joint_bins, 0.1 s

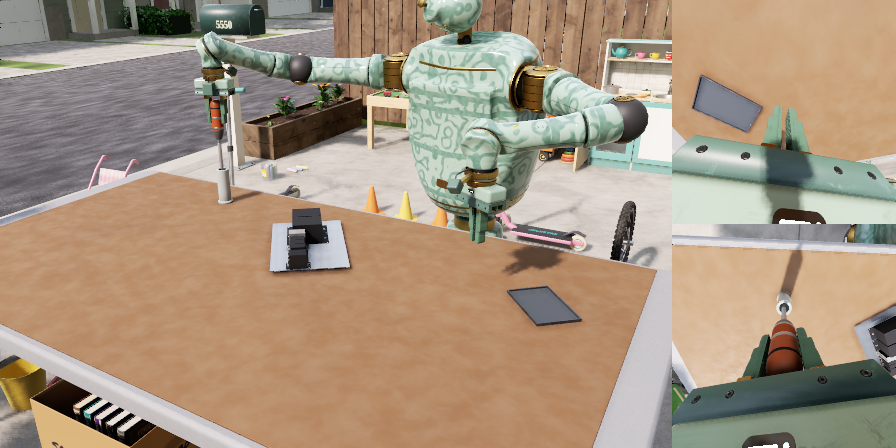R joints 98 61 -63 53 127 -137 11, 530 -581 266, 2 1 -100, -50 86 0, 35. L joints 97 66 -94 109 117 -101 -120, 469 336 133, 0 0 -100, -26 -97 0, 7. Torso joints 267. Base. Camera 1512 1056 662, -62 -69 -37, -74 67 -3

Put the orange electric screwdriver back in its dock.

120 129 130 130 122 138 122 0 128 128 128 128 128 128 128 20 128 128 128 128
